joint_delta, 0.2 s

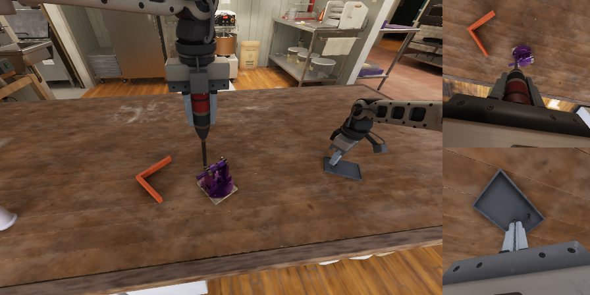R joints 93 51 -126 54 -65 63 147, 524 -470 15, 4 2 -100, -49 87 0, 2. L joints 123 4 -114 72 -52 82 58, 471 -13 257, 1 0 -100, 0 -100 -1, 37. Torso joints 344. Base. Camera 124 -11 466, 75 -10 -65, -13 -99 0

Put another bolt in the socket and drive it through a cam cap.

R512505498510495507505499 L507499505497504508501463 B500500500
